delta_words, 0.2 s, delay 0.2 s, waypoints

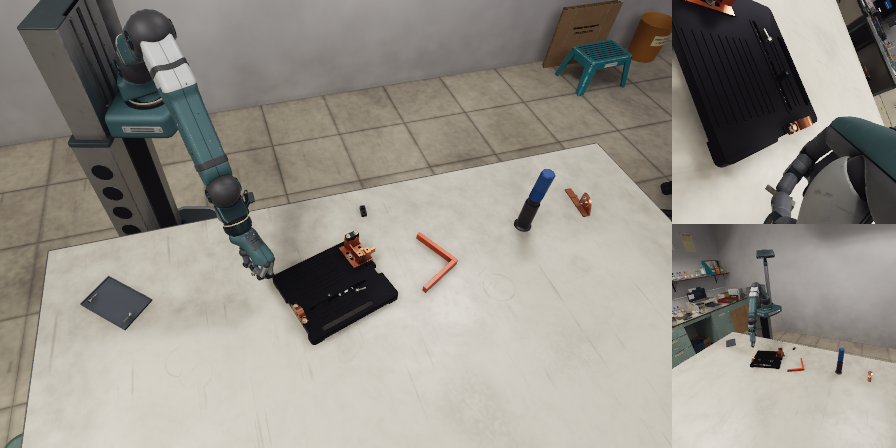R -193 982 664, -22 97 -12, 79 10 -60, 0, tips 18 38 105, 19 52 107, 7 45 63. Base. Camera 1047, 0 76 65, 100 0 0

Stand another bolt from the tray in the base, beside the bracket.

R right 30 down 10 near 10 tipaway 1 cw 5 tipright 4 open 1t501507497i502491493m500500500 B501500500
